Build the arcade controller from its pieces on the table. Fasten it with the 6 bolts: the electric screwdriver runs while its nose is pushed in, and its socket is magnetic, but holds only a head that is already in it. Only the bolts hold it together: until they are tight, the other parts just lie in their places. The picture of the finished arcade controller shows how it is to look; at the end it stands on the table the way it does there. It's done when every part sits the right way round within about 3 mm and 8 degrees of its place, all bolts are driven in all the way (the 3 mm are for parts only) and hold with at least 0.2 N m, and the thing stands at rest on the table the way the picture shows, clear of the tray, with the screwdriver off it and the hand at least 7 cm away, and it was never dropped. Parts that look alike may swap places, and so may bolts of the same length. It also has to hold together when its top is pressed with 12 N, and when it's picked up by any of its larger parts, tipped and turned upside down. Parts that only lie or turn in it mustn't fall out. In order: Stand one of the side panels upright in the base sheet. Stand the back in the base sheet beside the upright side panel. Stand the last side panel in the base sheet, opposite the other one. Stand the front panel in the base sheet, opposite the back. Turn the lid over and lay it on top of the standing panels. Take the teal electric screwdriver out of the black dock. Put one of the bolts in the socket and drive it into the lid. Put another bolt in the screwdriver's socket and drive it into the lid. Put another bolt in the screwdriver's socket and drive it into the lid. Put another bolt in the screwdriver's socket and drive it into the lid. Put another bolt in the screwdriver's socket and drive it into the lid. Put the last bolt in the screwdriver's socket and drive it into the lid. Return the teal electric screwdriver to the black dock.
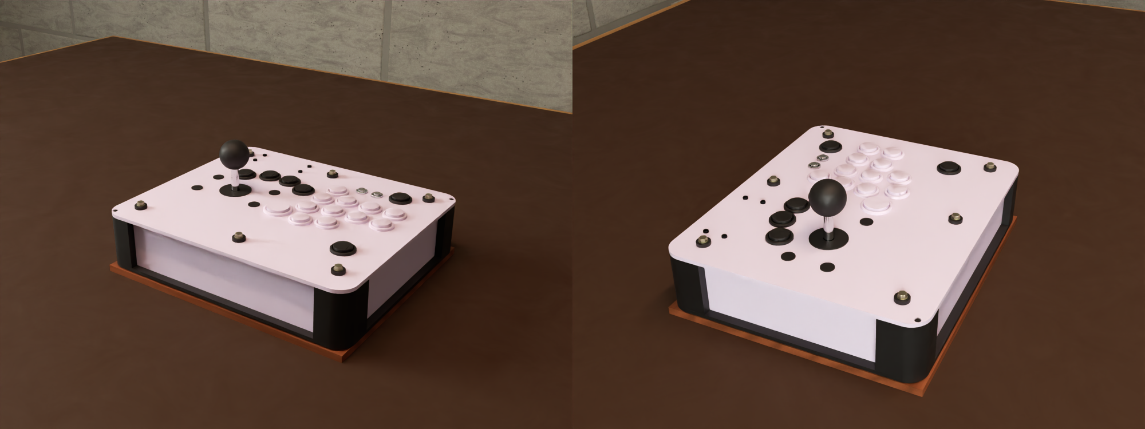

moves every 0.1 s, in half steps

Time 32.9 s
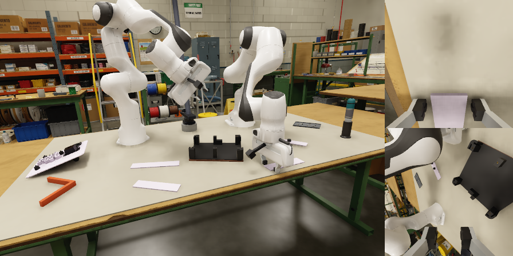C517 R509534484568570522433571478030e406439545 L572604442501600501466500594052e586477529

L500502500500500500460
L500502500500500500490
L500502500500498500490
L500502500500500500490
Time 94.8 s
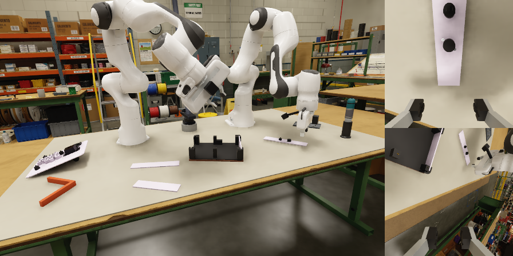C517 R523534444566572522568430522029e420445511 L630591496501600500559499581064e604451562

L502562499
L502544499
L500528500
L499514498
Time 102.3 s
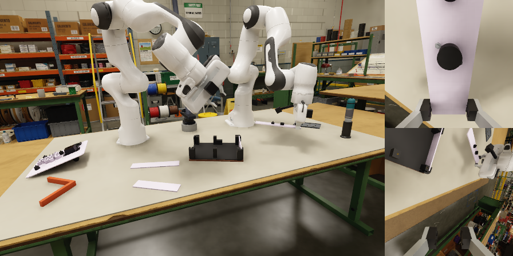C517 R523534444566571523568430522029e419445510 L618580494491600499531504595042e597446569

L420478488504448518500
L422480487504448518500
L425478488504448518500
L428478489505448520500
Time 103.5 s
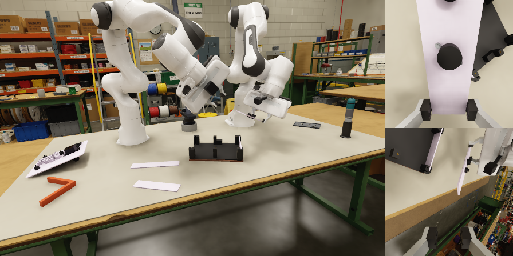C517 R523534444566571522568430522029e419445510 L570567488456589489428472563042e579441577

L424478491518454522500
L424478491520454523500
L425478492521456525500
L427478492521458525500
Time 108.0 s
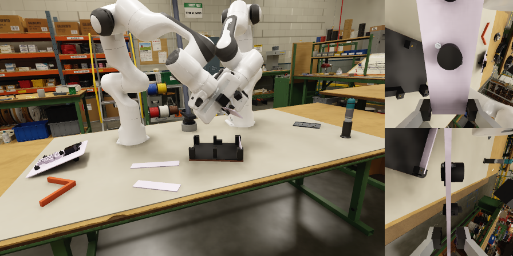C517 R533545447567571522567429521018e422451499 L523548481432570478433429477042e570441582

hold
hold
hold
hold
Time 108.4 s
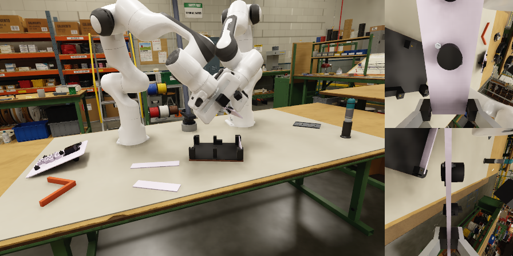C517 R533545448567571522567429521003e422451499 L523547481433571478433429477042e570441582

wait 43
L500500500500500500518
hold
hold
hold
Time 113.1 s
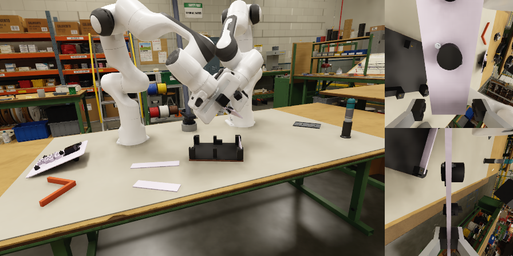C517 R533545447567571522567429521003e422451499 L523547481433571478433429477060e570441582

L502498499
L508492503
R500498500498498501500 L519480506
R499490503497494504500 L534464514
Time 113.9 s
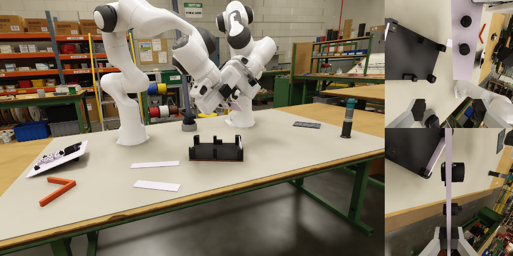C517 R533539452555580524568440542003e423448505 L541534487433570478433429477060e565440600

R499508547478458522500 L591462531
R498536541481454520500 L588468530e484506535
R497554526484450521500 L582472526
R496566515488450521500 L569474522
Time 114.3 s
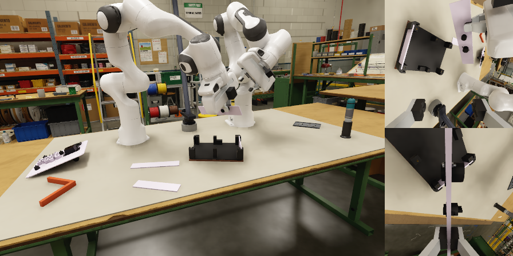C517 R533548460532591527556459572003e427449505 L559527494433570478433429477060e561441609

R498568510488452521500 L555478517
R499572507486452521500 L538486513
R501574506486452521500 L523492506
R498578505487454520500 L510496502
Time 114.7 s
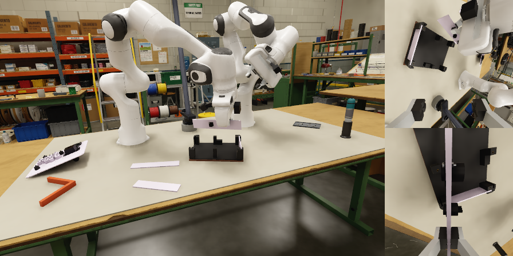C517 R533563461508596526531473591003e433457495 L566524496433571478433429477060e561442611

R497580504491462518500 L503500501
R497572504494476510500
R499556503
R501536502498498501500
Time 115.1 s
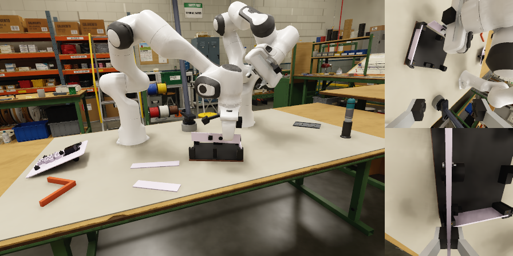C517 R533577462498597522518478596003e440465489 L566524496433571478433429477060e561442611

R499522503
hold
R499502498
hold
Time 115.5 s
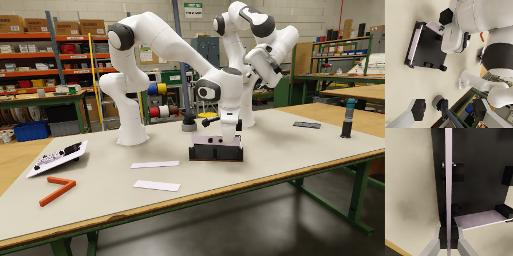C517 R533579462497598522518479596003e441466488 L566524496433571478433429477060e561442611

hold
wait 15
R500506500
R497514499
R497516499
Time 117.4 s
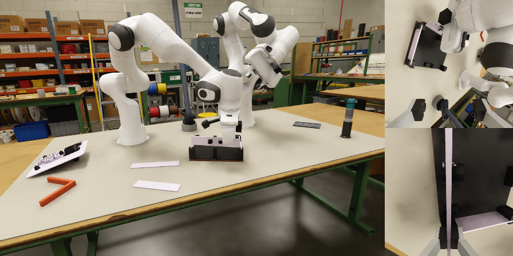C517 R532581462497597522518479596003e441467488 L566524496433571478433429477060e561442611

R497510499
R500508500
R500506500
R499506498
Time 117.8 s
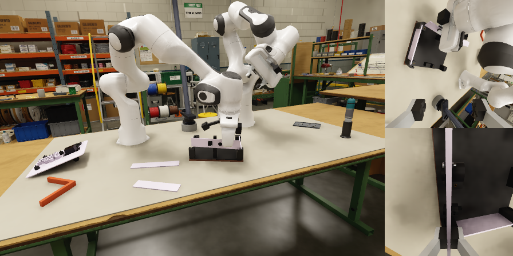C517 R532583462497597522518479596003e441468487 L566524496433571478433429477060e561442611

R501504497
R501504497501500497500
R504502498500500496500
R502502499498500492500
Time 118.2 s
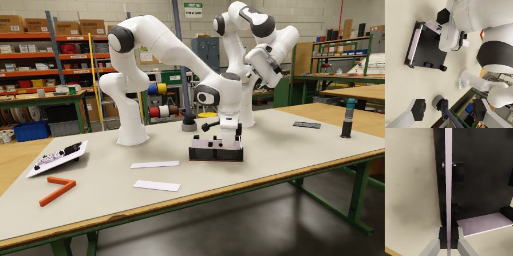C517 R532584461500597522517478596003e441468486 L566524496433571478433429477060e561442611

R500504500496500491500
R500502500493500495500
R501502502488500499500
R502502504487500500500
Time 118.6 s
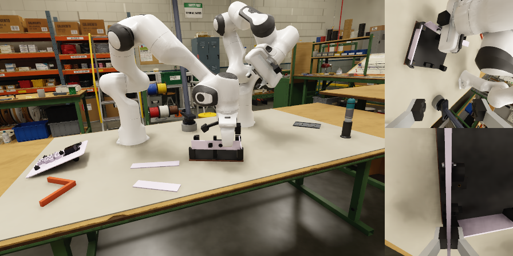C517 R532584461502598517516483597003e441467488 L566524496433571478433429477060e561442611

R500504504485500501500
R500504504485500501500
R500502504487500500500
R500502504488500499500
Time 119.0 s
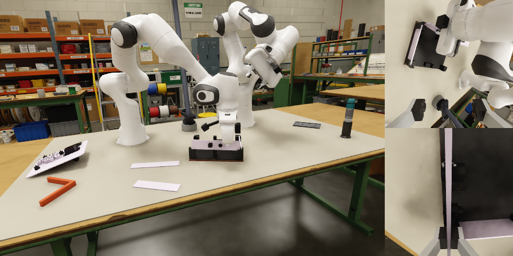C517 R532584462500600506516494599003e443465491 L566524496433571478433429477060e561442611

R501500502488500499500
R501502502491500500500
R501502502494500501500
R501506502
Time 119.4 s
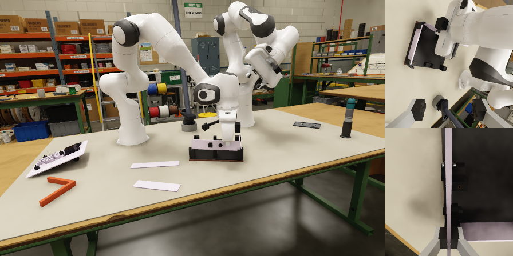C517 R533584463499600500516500599003e444464494 L566524496433571478433429477060e561442611

R500508500
R498510501
R498508501498500496500
R500506500
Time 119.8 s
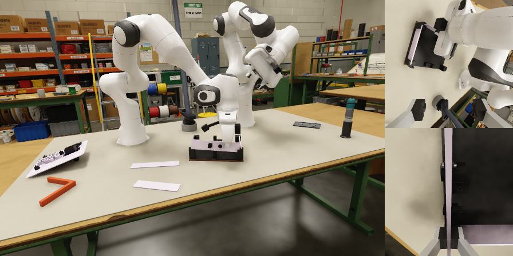C517 R532586463499600499516501599003e445464494 L566524496433571478433429477060e561442611

hold
hold
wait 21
R500504500
R500510500
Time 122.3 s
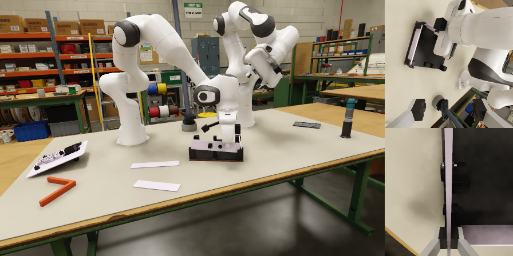C517 R532586463499600499516501599003e445464493 L566524496433571478433429477060e561442611

R500516500
R499522498
R500526500
R500528500
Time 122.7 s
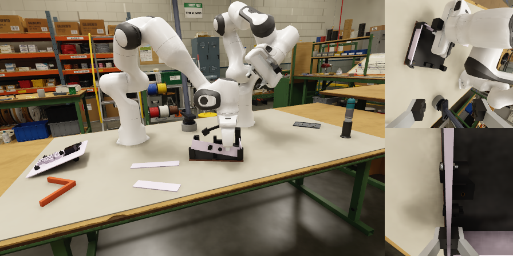C517 R533590463499600499516501599004e446466492 L566524496433571478433429477060e561442611

R500524500
R500516500
R500520500
R500522500500500500519
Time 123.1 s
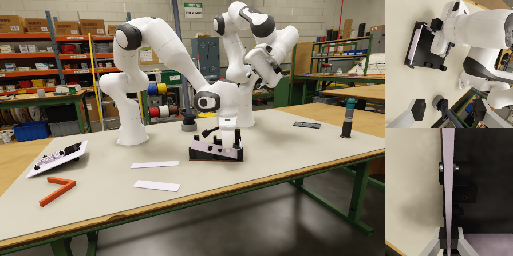C517 R533592463499600499516501599003e447467491 L566524496433571478433429477060e561442611

hold
R500522500
R502506499499500498500
hold
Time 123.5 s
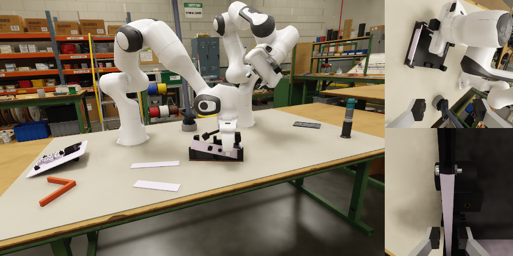C517 R533595463499600499516501599022e448469490 L566524496433571478433429477060e561442611

R500498500
hold
hold
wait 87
R500498500501500502500
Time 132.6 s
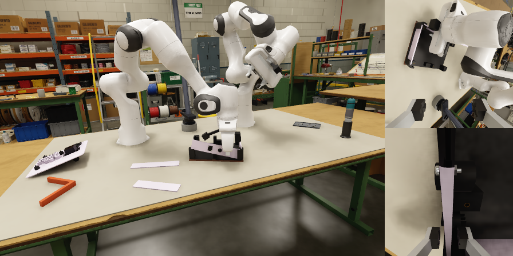C517 R533594463500600499516501599022e448469490 L566524496433571478433429477060e561442611

R500498500500500504503
R500496500500500509500
R498494501502500513500
R498490501504500516495
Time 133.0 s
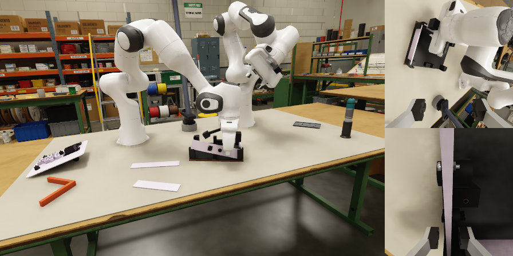C517 R532594463494600500516501599025e449469491 L566524496433571478433429477060e561442611

R498490501503500519500
R500490500502500517500
R498492501502500513505
R498496501500500509500
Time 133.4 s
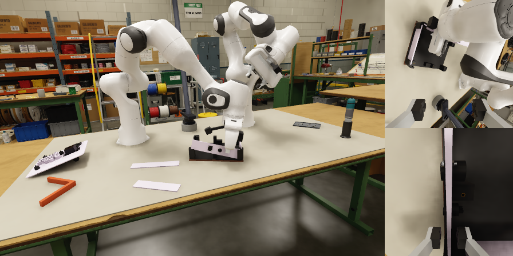C517 R532592463483599501516501599020e451470492 L566524496433571478433429477060e561442611

R500498500501500506500
hold
hold
hold
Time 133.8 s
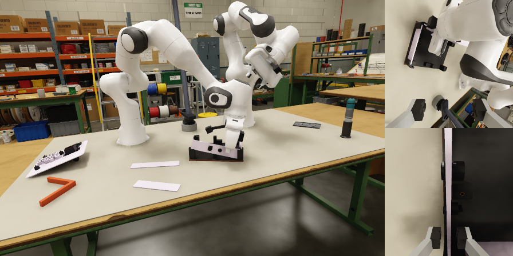C517 R532591463480598502516501599020e452471492 L566524496433571478433429477060e561442611

R500500500498500501480
hold
hold
hold
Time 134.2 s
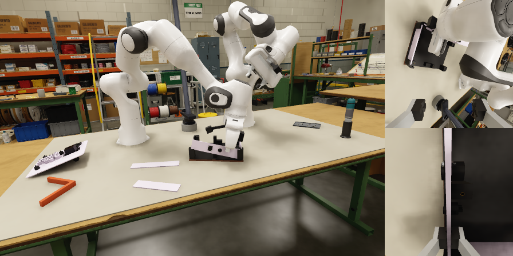C517 R532591463479598501516502599003e452471492 L566524496433571478433429477060e561442611

hold
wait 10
R500496500501500497500
R500490500499500494500
R500482500499500489500
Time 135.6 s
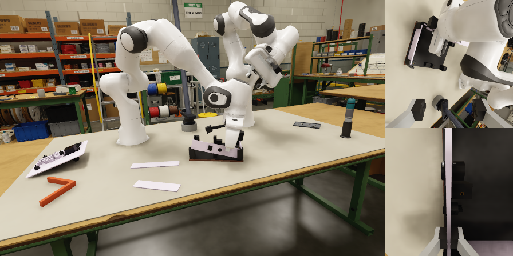C517 R532590463481598501516502599003e451470492 L566524496433571478433429477060e561442611

R500478500498500487500
R497474499497500486500e480472514
R498472501497500486500
R499472498500500487500
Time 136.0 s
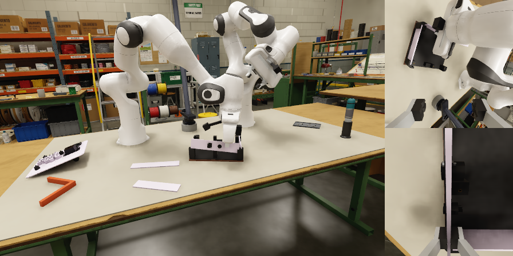C517 R532585463492600499516502599003e447464495 L566524496432571478433429477060e561442611

R499476498505500491500
R499482498511502495500
R502488499517502498500
R501492497521502498500
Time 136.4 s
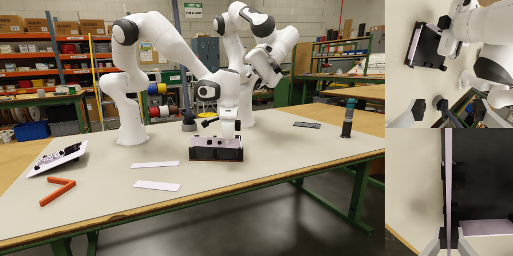C517 R532581462496600506516494598003e443463494 L566524496432571478433429477060e561442611

R503492496521502498500
R501492497518502500500
R502496499513502500500
R501496497509502500500
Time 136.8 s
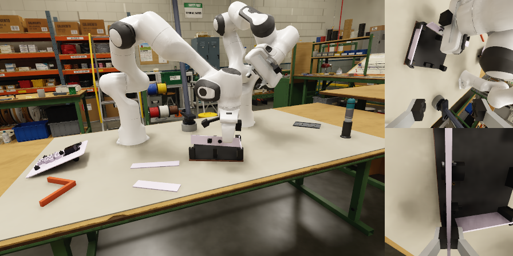C517 R532580462497598518517482597003e441465490 L566524496433571478433429477060e561442611

hold
R500500500503500501500
hold
hold
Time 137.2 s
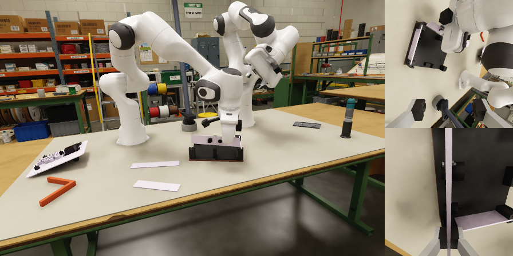C517 R532579462497598522518479596003e441466489 L566524496433571478433429477060e561442611

hold
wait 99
R500502500
R500508500
R500512500
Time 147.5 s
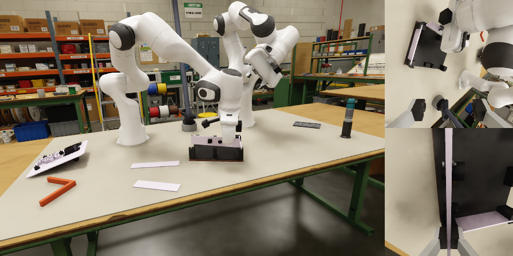C517 R532581462497598522518479596003e441466489 L566524496433571478433429477060e561442611

R500512500
R500510500
R500508500
R502506499
